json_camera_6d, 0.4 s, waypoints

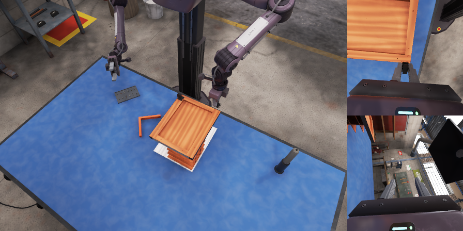R -331 -224 1281, 13 61 -78, -7 -78 -63, 53. L 209 -66 1159, 4 56 83, 51 -72 47, 17. Base. Camera 1186, -4 -56 -83
{"right": {"position": [-0.331, -0.224, 1.281], "rotation": [0.989, -0.137, 0.063, -0.068, -0.777, -0.625], "gripper": 0.053}, "left": {"position": [0.209, -0.066, 1.159], "rotation": [-0.858, -0.406, 0.314, 0.512, -0.719, 0.469], "gripper": 0.017}, "base": [0.000, 0.000, 0.000]}

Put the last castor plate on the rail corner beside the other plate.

{"right": {"position": [-0.331, -0.224, 1.281], "rotation": [0.988, -0.137, 0.064, -0.068, -0.778, -0.624], "gripper": 0.053}, "left": {"position": [0.209, -0.055, 1.173], "rotation": [-0.858, -0.404, 0.318, 0.512, -0.723, 0.464], "gripper": 0.000}, "base": [0.000, 0.000, 0.000]}
